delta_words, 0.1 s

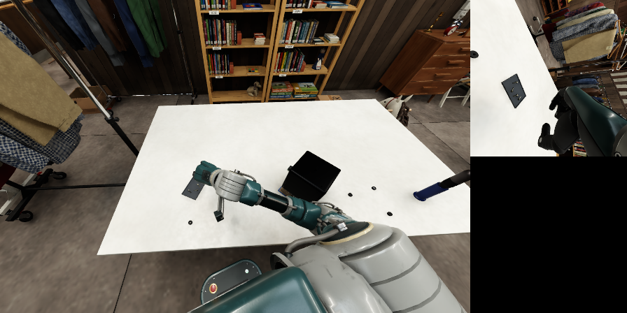R -103 547 330, 7 79 61, -98 -8 21, 17, tips 17 24 107, 17 69 108, 6 44 74, -10 40 66, -21 39 59. Base. Head -22 52. Camera 713, 0 79 61, 100 0 0

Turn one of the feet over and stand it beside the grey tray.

R left 27 down 32 near 32 tipaway 3 ccw 3 open 1t500500500i500500500m500500500r500500499l500500500 E500500
